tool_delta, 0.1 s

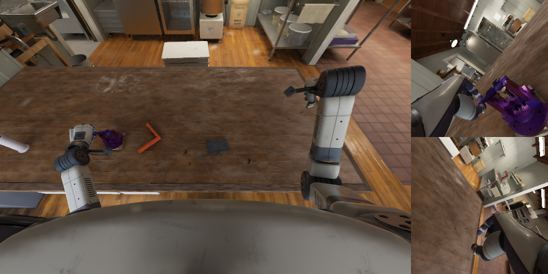R 410 390 410, 39 92 5, 15 -12 98, 12, tips 15 28 125, 15 66 126, 6 44 74, -10 40 66, -21 39 60. L -546 560 369, -40 79 47, 10 55 -83, 0, tips 15 -36 124, 16 -57 125, 6 -44 72, -10 -40 63, -21 -39 57. Base. Head 0 58. Camera 656, 0 85 53, 100 0 0

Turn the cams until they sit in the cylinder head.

R500500500500500500499t500500500i500500500m500500500r500500500l499500499 L500500500t501489496i502512496m500500497r500500498l501500498 B500500500 E501500
